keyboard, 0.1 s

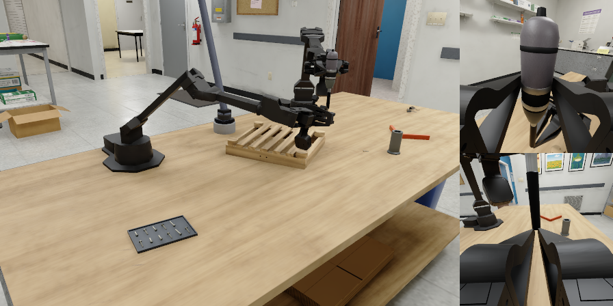R 325 318 1167, 69 10 72, 72 0 -69, 4. L 331 186 1170, -7 3 -100, -100 2 7, 35. Camera 512, 0 37 93, 100 0 0

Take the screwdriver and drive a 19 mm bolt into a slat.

R> a5 r5 s4 z11 L> d1 r3 w2 x10
